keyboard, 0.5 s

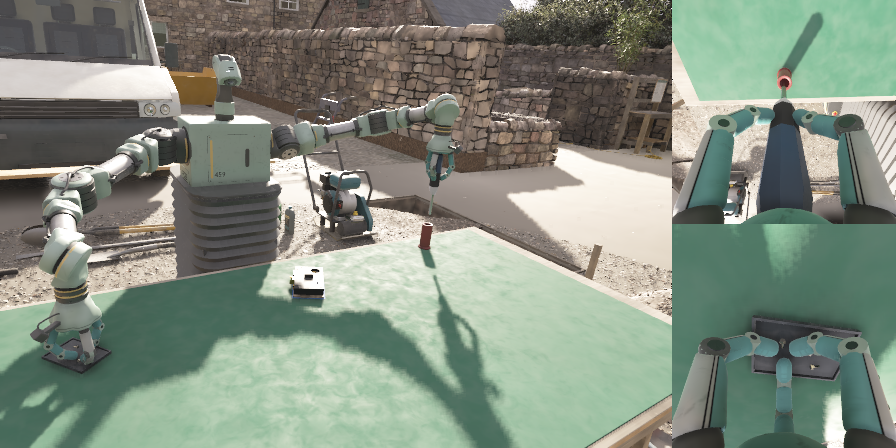R -504 643 794, 0 100 0, -74 0 67, 16, tips 0 -16 132, 14 8 132, -14 8 132. L 383 373 1540, 0 100 0, -52 0 -85, 26, tips 0 19 144, 18 -10 144, -20 -12 145. Base. Camera 650, 2 35 94, 100 -7 0

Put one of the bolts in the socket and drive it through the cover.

R> d1 f1 s1 L> x15
